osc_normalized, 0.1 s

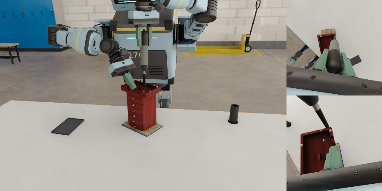R 520 28 221, 33 55 -77, 86 -51 0, 0. L 542 89 412, 3 -3 -100, 64 -76 4, 32. Base. Camera 1450 275 575, -90 -20 -38, -20 98 -4

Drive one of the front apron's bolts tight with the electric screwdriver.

[-0.001, -0.005, -0.006, 0.000, 0.000, 0.000, 1.00, 0.001, -0.004, -0.020, 0.000, 0.000, 0.000, 0.60, 0.000, 0.000, 0.000]
